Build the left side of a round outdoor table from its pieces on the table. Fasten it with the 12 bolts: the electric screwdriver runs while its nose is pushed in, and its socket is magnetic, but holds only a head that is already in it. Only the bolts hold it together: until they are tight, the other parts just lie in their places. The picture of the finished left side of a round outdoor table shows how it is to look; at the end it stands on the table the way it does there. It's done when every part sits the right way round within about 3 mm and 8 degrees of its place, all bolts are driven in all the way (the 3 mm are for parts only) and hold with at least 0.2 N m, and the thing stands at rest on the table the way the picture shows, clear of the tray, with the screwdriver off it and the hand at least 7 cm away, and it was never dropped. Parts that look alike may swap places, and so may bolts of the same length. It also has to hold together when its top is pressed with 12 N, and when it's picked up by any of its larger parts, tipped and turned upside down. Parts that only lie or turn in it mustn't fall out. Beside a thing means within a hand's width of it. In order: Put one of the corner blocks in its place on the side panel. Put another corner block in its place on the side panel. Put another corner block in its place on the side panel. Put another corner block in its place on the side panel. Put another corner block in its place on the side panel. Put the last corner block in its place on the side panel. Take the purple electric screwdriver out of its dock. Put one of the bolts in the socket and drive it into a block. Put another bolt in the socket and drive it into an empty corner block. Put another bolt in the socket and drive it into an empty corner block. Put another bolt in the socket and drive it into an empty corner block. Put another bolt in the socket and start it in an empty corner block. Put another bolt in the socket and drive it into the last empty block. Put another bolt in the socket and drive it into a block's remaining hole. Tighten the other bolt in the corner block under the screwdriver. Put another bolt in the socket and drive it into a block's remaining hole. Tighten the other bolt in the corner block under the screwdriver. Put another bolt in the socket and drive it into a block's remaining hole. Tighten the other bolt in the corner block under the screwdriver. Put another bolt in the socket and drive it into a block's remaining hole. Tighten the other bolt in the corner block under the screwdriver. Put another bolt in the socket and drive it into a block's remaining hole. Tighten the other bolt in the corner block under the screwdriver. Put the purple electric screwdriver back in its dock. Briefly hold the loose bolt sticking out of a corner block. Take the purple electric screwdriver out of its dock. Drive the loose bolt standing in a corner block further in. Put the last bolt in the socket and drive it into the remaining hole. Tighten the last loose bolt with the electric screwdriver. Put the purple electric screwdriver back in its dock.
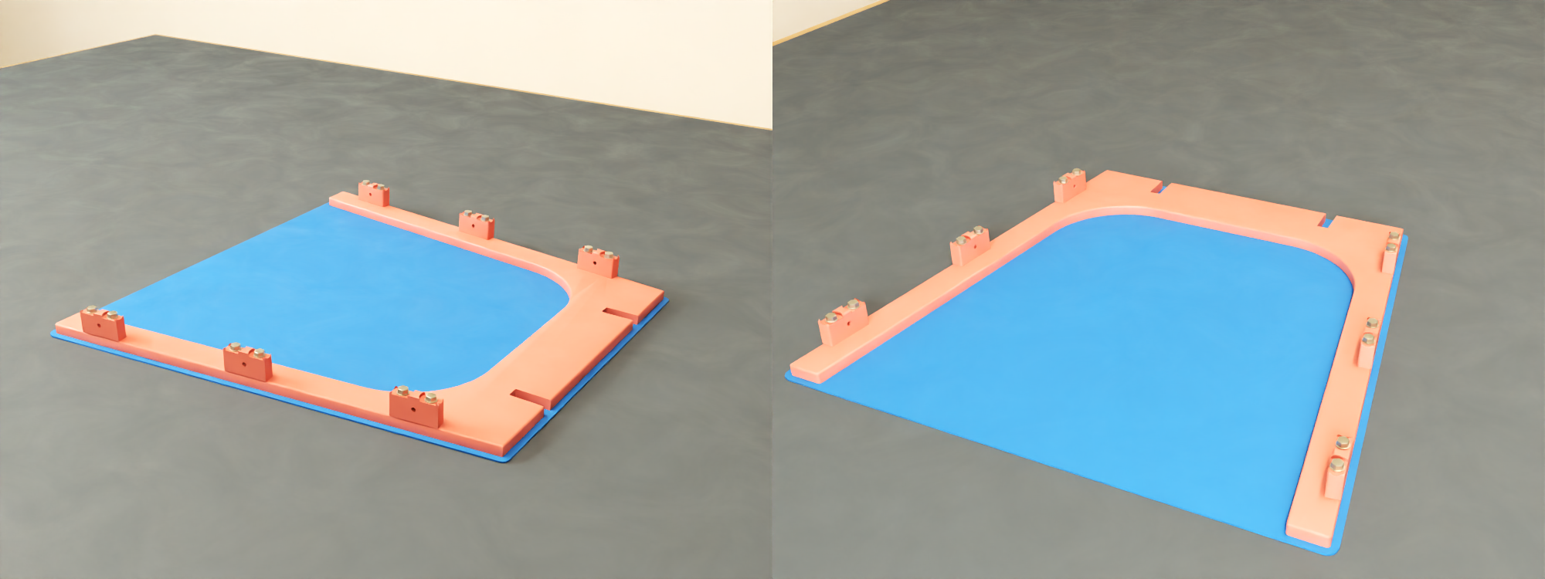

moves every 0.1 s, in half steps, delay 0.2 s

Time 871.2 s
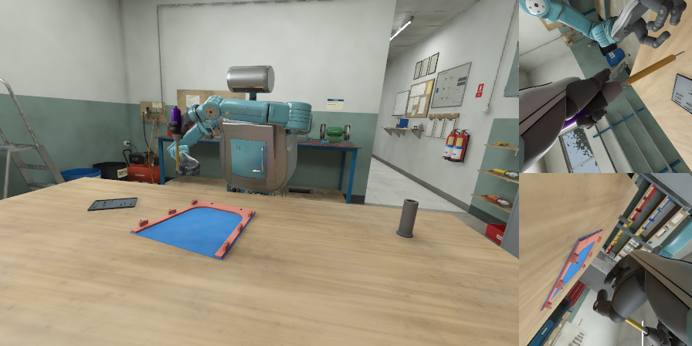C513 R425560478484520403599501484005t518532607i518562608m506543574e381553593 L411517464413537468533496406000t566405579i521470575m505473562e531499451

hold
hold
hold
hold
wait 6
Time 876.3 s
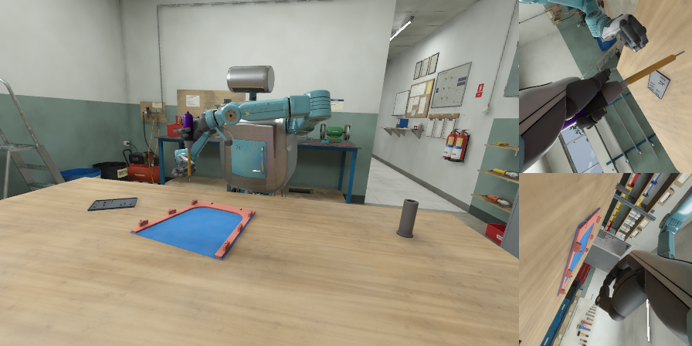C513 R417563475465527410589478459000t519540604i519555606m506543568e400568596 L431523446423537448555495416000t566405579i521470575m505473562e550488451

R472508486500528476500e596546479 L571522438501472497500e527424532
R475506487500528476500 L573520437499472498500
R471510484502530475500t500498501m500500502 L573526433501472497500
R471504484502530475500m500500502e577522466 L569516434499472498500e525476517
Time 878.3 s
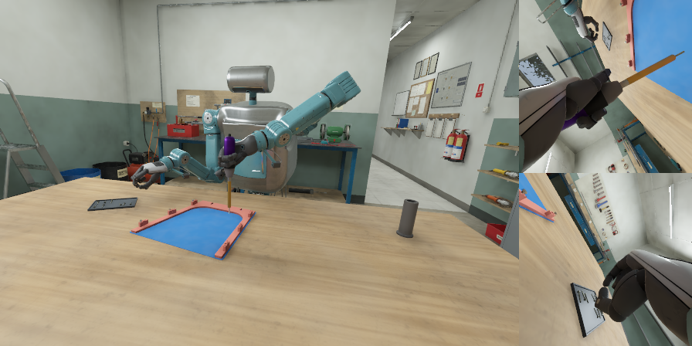C513 R383573462449579467470447421000t518537606i518557608m507544574e439581557 L474536407462538416590495457000t566405579i521470575m505473562e569475459

R468502486500528476500e462486458
R468500488502528475500e457484458
R468498488502528475500e453480458
R468498488499528474500e452478460
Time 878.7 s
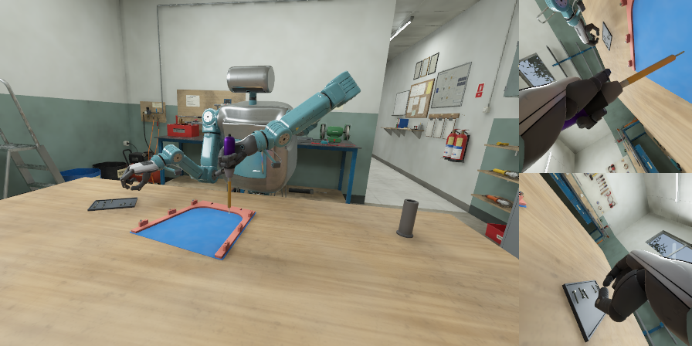C513 R376574460458588477445456430000t518537606i518557608m507544574e431578548 L474536407462538416590495457000t566405579i521470575m505473562e569475459

R467498489499528474500e450474461
R467500489502528475500e449470464
R468504486502526475500e448468466
R467508489500526476500e449466470
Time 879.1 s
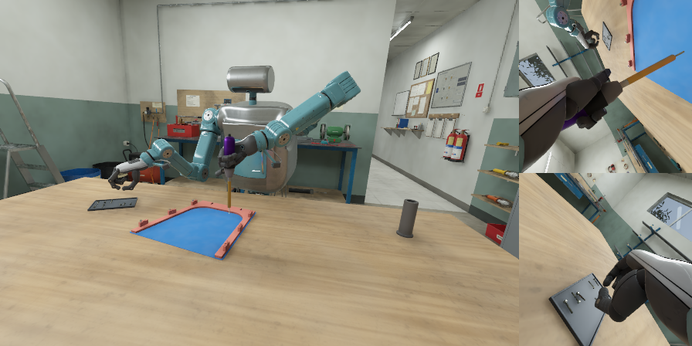C513 R370574458472595485424469444000t518537606i518557608m507544574e421572539 L474536407462538416590495457000t566405579i521470575m505473562e569475459

R465512489499528474500e450466472
R467514489501528473500e451462474
R468516488502526475500e456462476
R472514491500522480500e465466480
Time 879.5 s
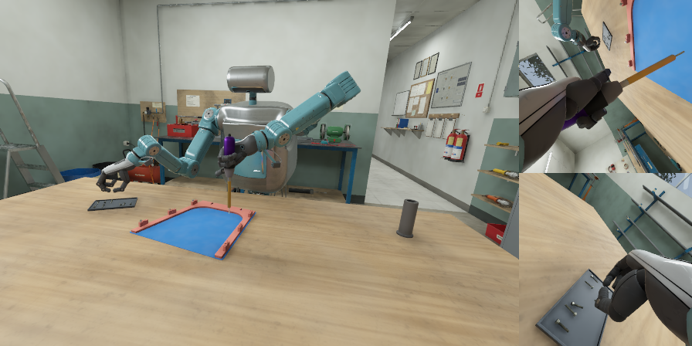C513 R363577455488599490409485461000t518537606i518557608m507544574e410565533 L474536407462538416590495457000t566405579i521470575m505473562e569475459

R477512493500518485500e474474485
R482508495500512489500
R490506498499508494500e487488495
R497502499
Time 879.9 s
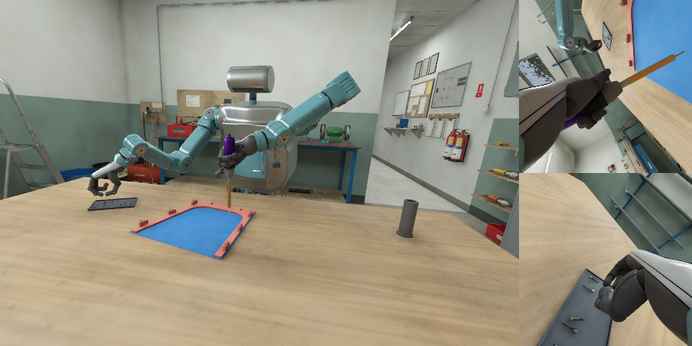C513 R358580454499600491403497474000t518537606i518557608m507544574e404559529 L474536407462538416590495457000t566405579i521470575m505473562e569475459

R498500501499500498500
hold
hold
hold
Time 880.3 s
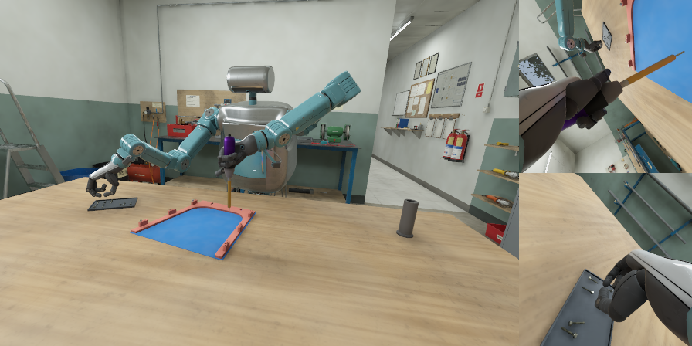C513 R358580453501600491403499476000t518537606i518557608m507544574e403558530 L474536407462538416590495457000t566405579i521470575m505473562e569475459

hold
hold
hold
hold
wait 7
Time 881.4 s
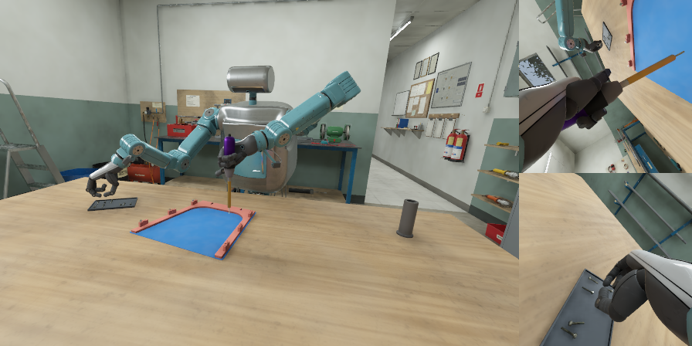C513 R358580453501600491403499475000t518537606i518557608m507544574e403558530 L474536407462538416590495457000t566405579i521470575m505473562e569475459

hold
hold
hold
hold
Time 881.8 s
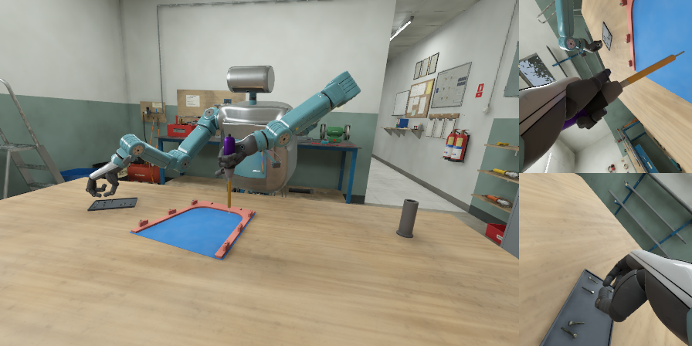C513 R358580453501600491403499475000t518537606i518557608m507544574e403558530 L474536407462538416590495457000t566405579i521470575m505473562e569475459

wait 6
L503500497
L509502491
L518504486
L526506480
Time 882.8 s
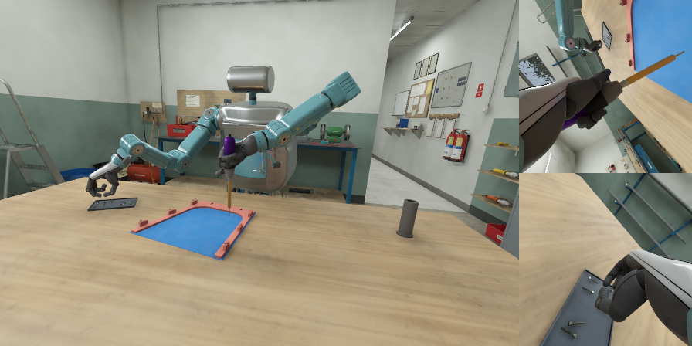C513 R358580453501600491403499475000t518537606i518557608m507544574e403558530 L474536406462538416590495457000t566405579i521470575m505473562e570476459

L530510478
L531512477
L526512480501500502500
L520512485
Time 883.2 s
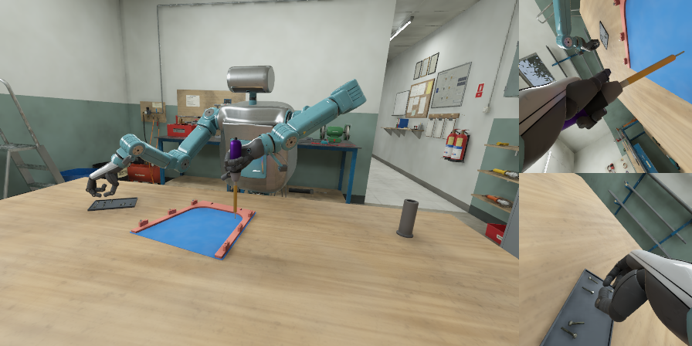C513 R358580453501600491403499475000t518537606i518557608m507544574e403558530 L480538402462538416590495457000t566405579i521470575m505473562e577483459

L511510491
L505506496
hold
hold
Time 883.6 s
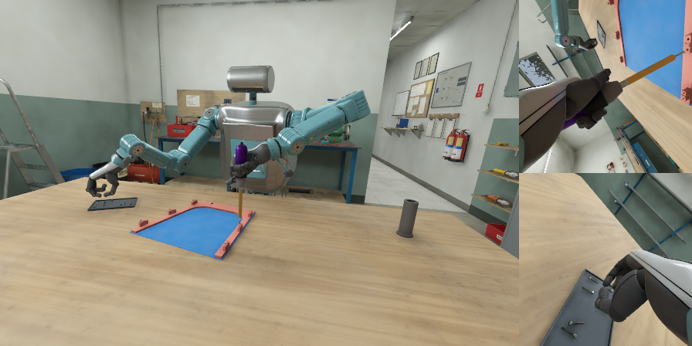C513 R358580453501600491403499475000t518537606i518557608m507544574e403558530 L483541399462538416590496457000t566405579i521470575m505473562e580489459

hold
hold
hold
hold
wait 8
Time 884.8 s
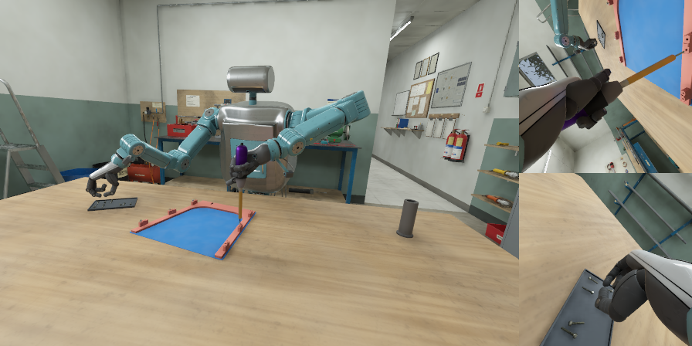C513 R358580453501600491403499475000t518537606i518557608m507544574e403558530 L483541399462537416590496457000t566405579i521470575m505473562e580489459

hold
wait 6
L500502500
L498504501
L498504501
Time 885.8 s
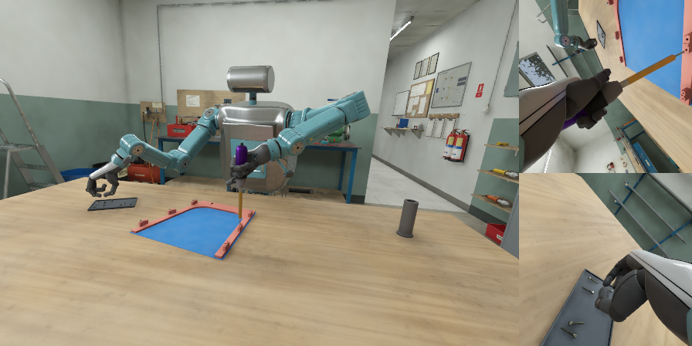C513 R358580453501600491403499475000t518537606i518557608m507544574e403558530 L483541399462537416590496457000t566405579i521470575m505473562e580489459

L501504502
hold
L500500500
L498500501
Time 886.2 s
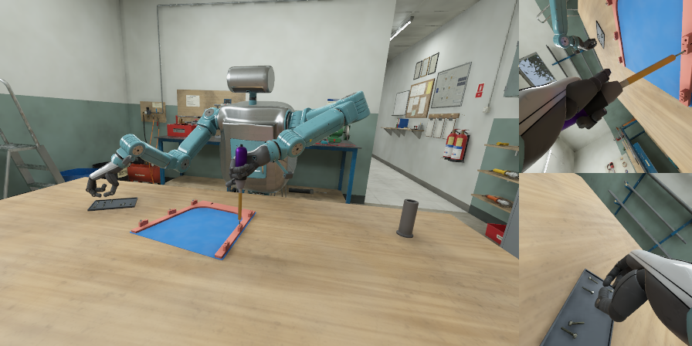C513 R358580453501600491403499475000t518537606i518557608m507544574e403558530 L483542399462537416590496457000t566405579i521470575m505473562e580490458

hold
L500500500
L500500500
L501502502
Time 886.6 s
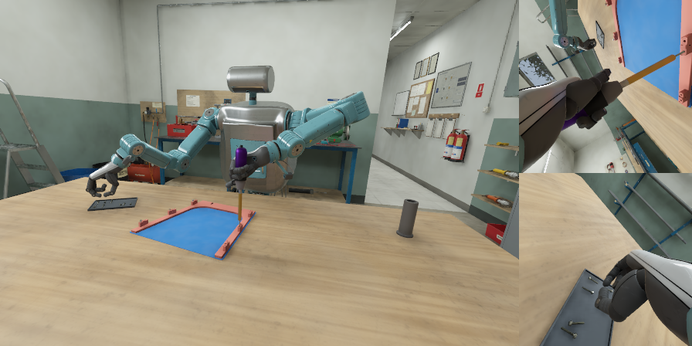C513 R358580453501600491403499475000t518537606i518557608m507544574e403558530 L483543399462537416590496457000t566405579i521470575m505473562e580490458

hold
L500500500
L500502500
L500506500
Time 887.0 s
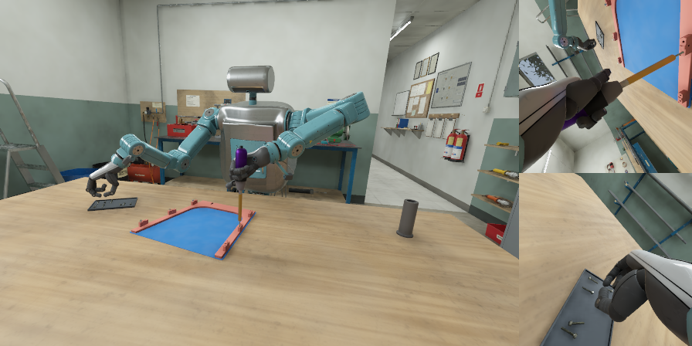C513 R358580453501600491403499475000t518537606i518557608m507544574e403558530 L483543399462537416590496457000t566405579i521470575m505473562e580490458

L500506500
L500506500
L500506500
L500506500
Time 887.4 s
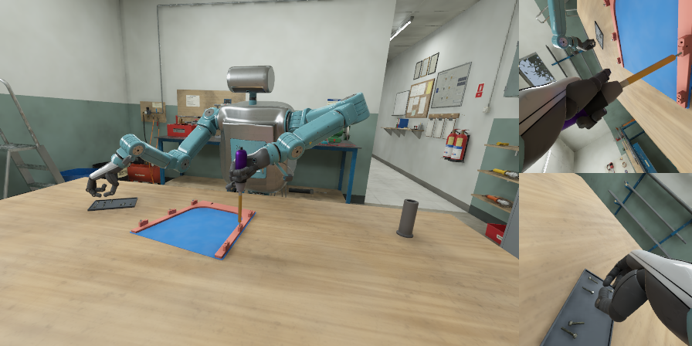C513 R358580453501600491403499475000t518537606i518557608m507544574e403558530 L483544399462538416590496457000t566405579i521470575m505473562e580491458

L499504498
L500502500
hold
L500500500
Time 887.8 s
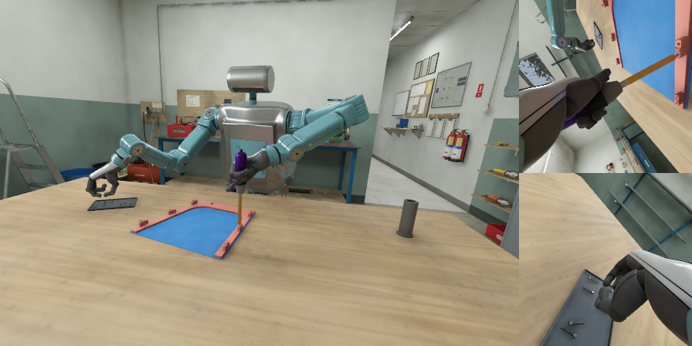C513 R358580453501600491403499475000t518537606i518557608m507544574e403558530 L483546399462537416590496457000t566405579i521470575m505473562e580492457

L500502500
hold
hold
L503500501
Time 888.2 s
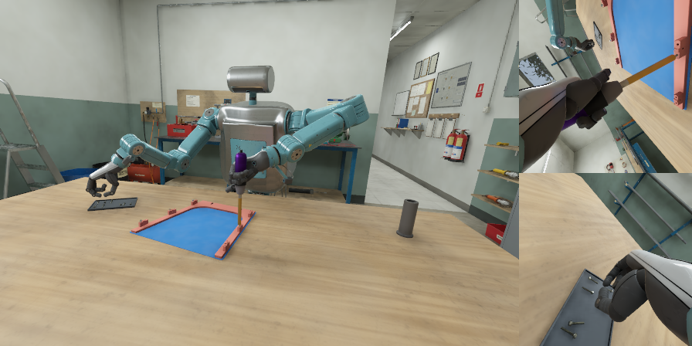C513 R358580453501600491403499475000t518537606i518557608m507544574e403558530 L483546399462537416590496457000t566405579i521470575m505473562e579493457

hold
hold
L500500500
hold
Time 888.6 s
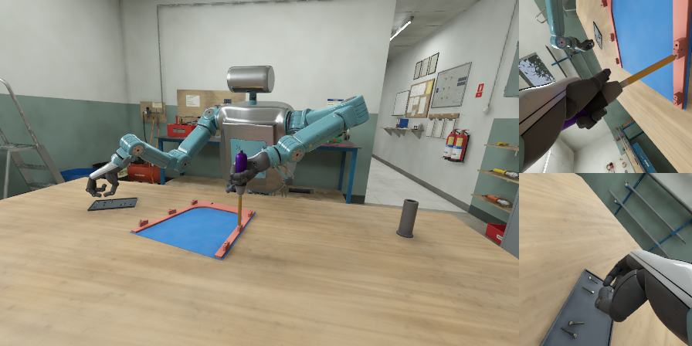C513 R358580453501600491403499475000t518537606i518557608m507544574e403558530 L483546399461537416590496457000t566405579i521470575m505473562e580493457

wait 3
L500502500
L500506500
L500510500
L500512500
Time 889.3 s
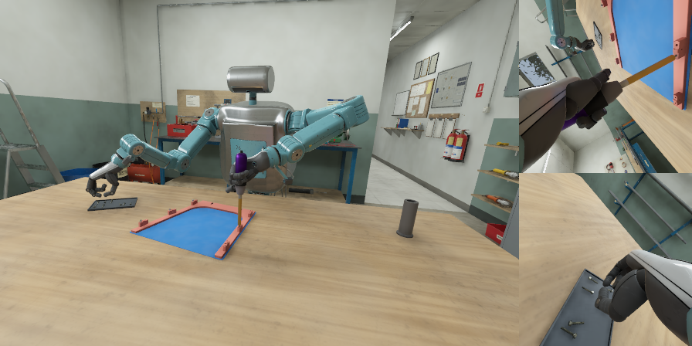C513 R358580454501600491403499475000t518537606i518557608m507544574e403558530 L483546399462538416590496457000t566405579i521470575m505473562e580493457

L502512499
L502512499
L503512501
L501512502499500498500
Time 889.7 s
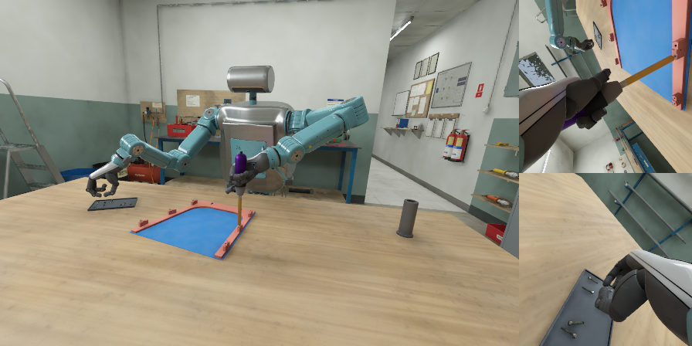C513 R358580454501600491403499475000t518537606i518557608m507544574e403558530 L483547399462538416590496457000t566404579i521470575m505473562e580494457

L501510502
L498510501
hold
L502510499
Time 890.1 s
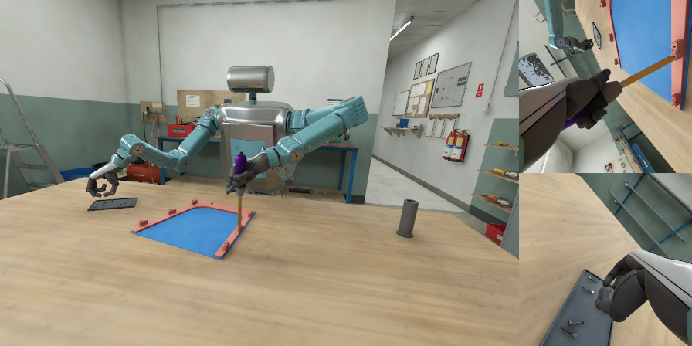C513 R358580454501600491403499475000t518537606i518557608m507544574e403558530 L483547399462538416590496457000t565404579i521470575m505473562e579493457

L502508499
L502508499
L502508499
L504508500
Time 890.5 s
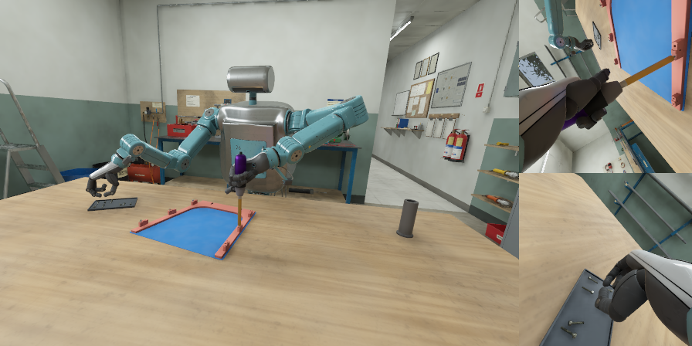C513 R358580454501600491403499475000t518537606i518557608m507544574e403558530 L483547398462538416590496457000t565404578i521470575m505473562e579493457

hold
L503508503
hold
hold
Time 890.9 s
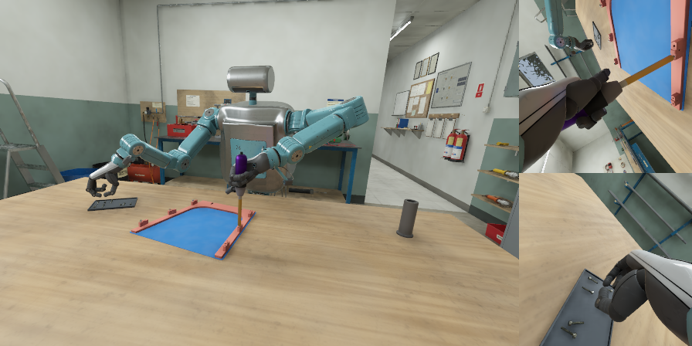C513 R358580454501600491403499475000t518537606i518557608m507544574e403558530 L483547399462538416590496457000t565404578i521470575m505473562e579494457

L501508502
L499508503
hold
L499508503
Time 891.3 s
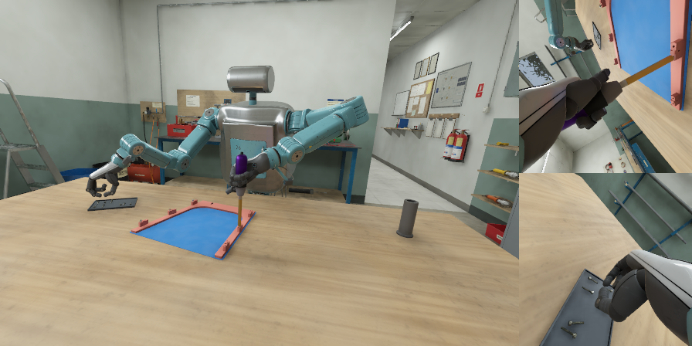C513 R358580454501600491403499475000t518537606i518557608m507544574e403558530 L483548399462538416590496457000t565404579i521470575m505473562e579493457

hold
hold
hold
hold
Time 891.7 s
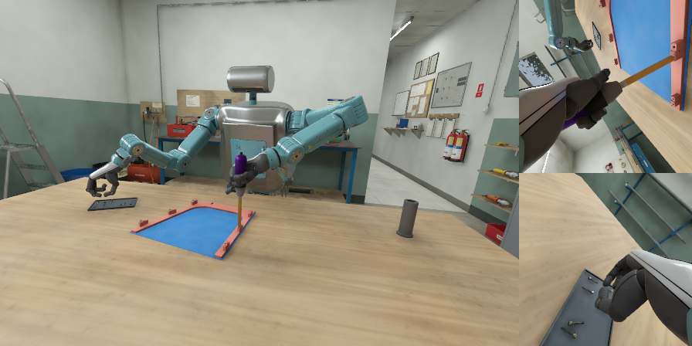C513 R358580454501600491403499475000t518537606i518557608m507544574e403558530 L483548399462538416590495457000t565404579i521470575m505473562e579493457

hold
hold
hold
hold
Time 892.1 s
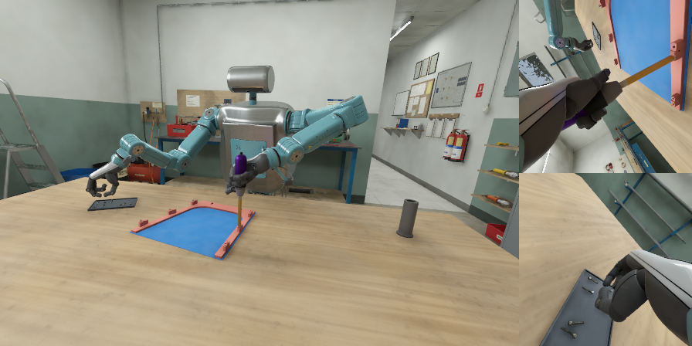C513 R358580454501600491403499475000t518537606i518557608m507544574e403558530 L483548399462538416590495457000t565404579i521470575m505473562e579493457

hold
hold
Le490492498
L498506501
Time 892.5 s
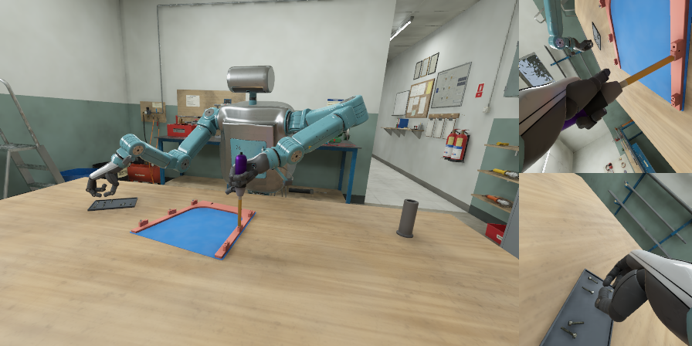C513 R358580454501600491403499475000t518537606i518557608m507544574e403558530 L483548399462538416590495457000t565404579i521470575m505473562e579493457

L499504503
L501504502
hold
L501502502501500502500e502502499
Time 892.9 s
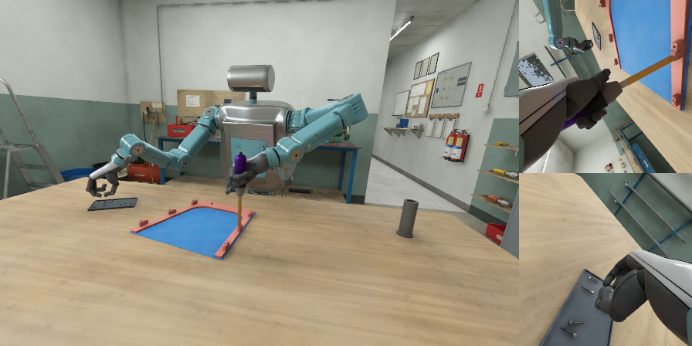C513 R358580453501600491403499475000t518537606i518557608m507544574e403557530 L483547399462538416590495457000t565404579i521470575m505473562e578491457

Re498506496 L509504500503500512500
L522504495506500519500e548570514
R502494499 L534500494506498524500
L536506493507498525500e536544517
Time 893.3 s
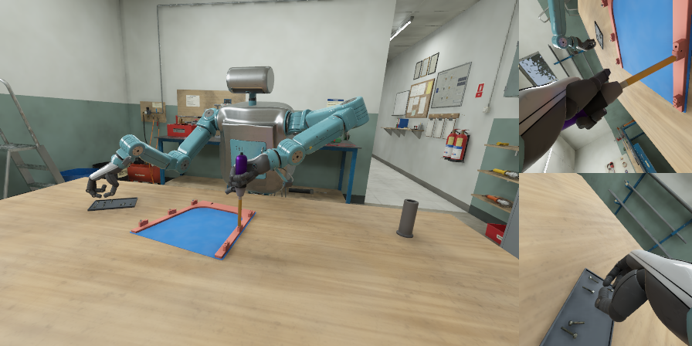C513 R358580453501600491403499475000t518537606i518557608m507544574e403557530 L484547398459537416590502457000t566404579i521470575m505473562e583498458

L534508492508500529500
L538512492509500531500
L532510494508500527500
L519506498e509518505
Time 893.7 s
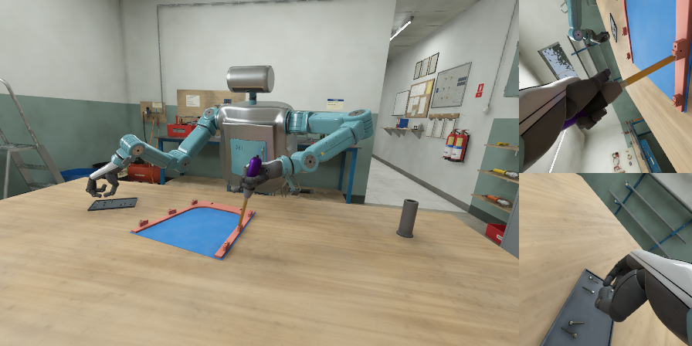C513 R358580453501600491403499475000t518537606i518557608m507544574e403558530 L492548397453532418588522458000t565404579i521470575m505473562e589504461

L503496501501500502500
L491486504499500494500
L483478505497502488500
L476470506497502488500
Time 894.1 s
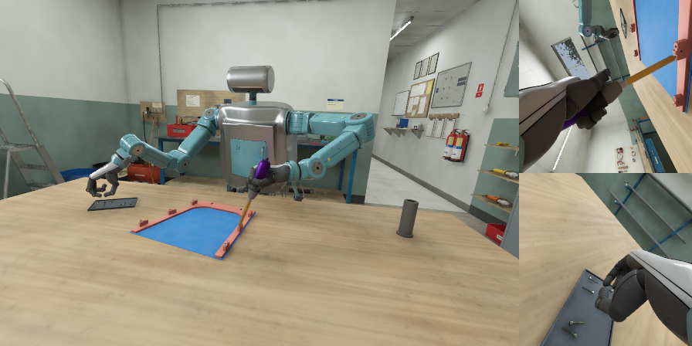C513 R358580453501600491403499475000t518537606i518557608m507544574e403558529 L493548396452531418587526458000t565404579i521470575m505473562e590506462

L478474505500500489500
L487490501501500493500
L496496502
hold
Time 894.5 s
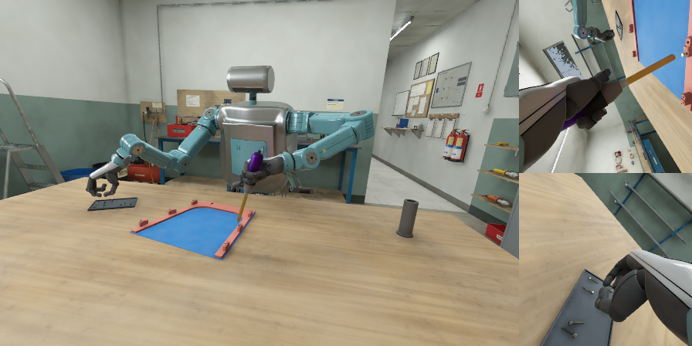C513 R358580453501600491403499475000t518537606i518557608m507544574e403558530 L490544397453533418588519457000t565404579i521470575m505473562e589504461

hold
hold
hold
hold
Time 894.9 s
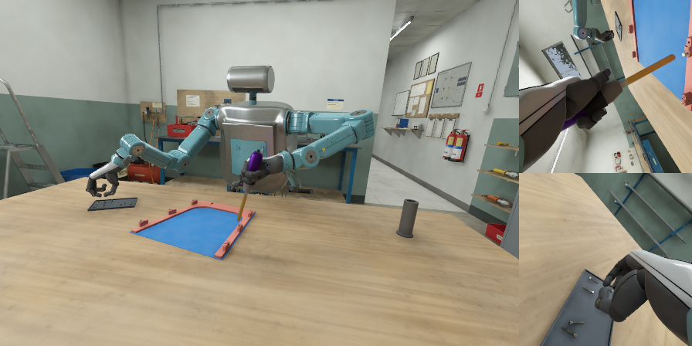C513 R358580453501600491403499475000t518537606i518557608m507544574e403558530 L490544397453533418588519457000t565404579i521470575m505473562e589504461

hold
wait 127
R501502497500502500500
R507510490500506500500
R510518483500510500500e500490491
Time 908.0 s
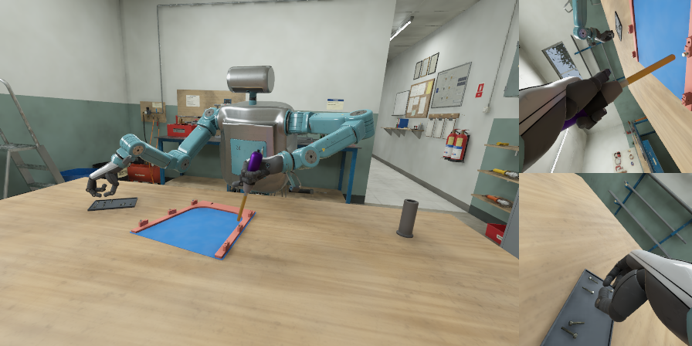C513 R358580453501600491403499476000t518537606i518557608m507544574e403558529 L490544397453533418588519457000t565404579i521470575m505473562e589504461

R512528482501510502500e494486492
R507528486501510502500
R503522492e493496499
R501514497
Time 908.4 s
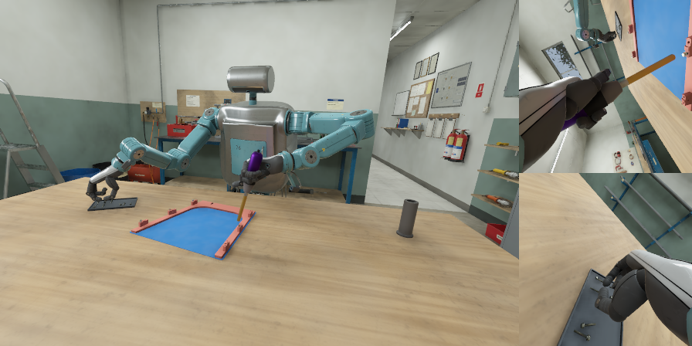C513 R360585450500600491402498482000t518537606i518557608m507544574e403556527 L490544397453533418588519457000t565404579i521470575m505473562e589503461

hold
R499500503499500498500
hold
hold
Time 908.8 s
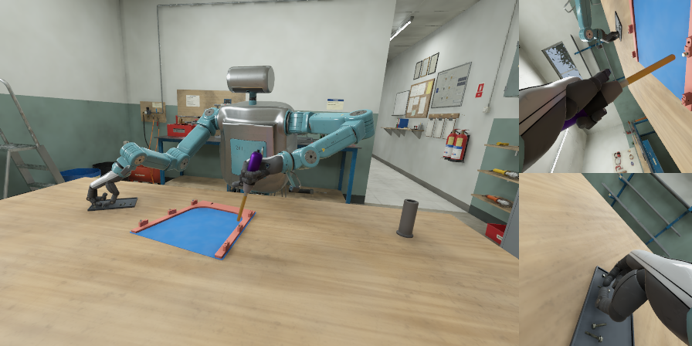C513 R360587449500600491401498484000t518537606i518557608m507544574e402556528 L490544397453533418588519457000t565404579i521470575m505473562e589504461

R500500500
hold
R500502500
R500506500
R500508500
R500506500
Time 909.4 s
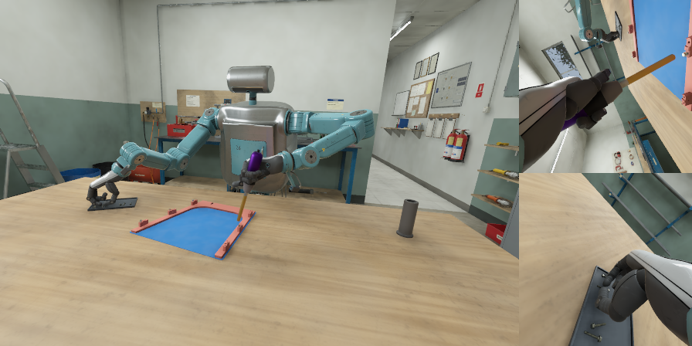C513 R360587449500600491401499484000t518537606i518557608m507544574e402556528 L490544397453533418588519457000t565404579i521470575m505473562e589504461

R500500500
Ri500501500
hold
hold
